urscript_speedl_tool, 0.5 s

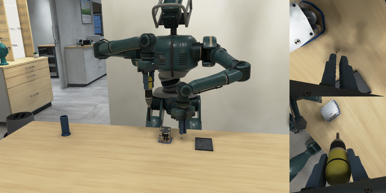R 12 268 1087, 0 100 0, -56 0 -83, 35. L 170 489 1055, 0 100 0, 85 0 52, 8. Base. Camera 530, -1 28 96, 100 3 0

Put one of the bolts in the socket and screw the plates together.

speedl(in_tool([0.000, 0.000, 0.000, 0.00, 0.00, 0.00]), a=5) # right
rq_move(255) # right
speedl(in_tool([-0.009, -0.008, 0.045, 0.00, 0.00, 0.54]), a=5) # left
rq_move(234) # left
set_base([0.000, 0.000, 0.000])
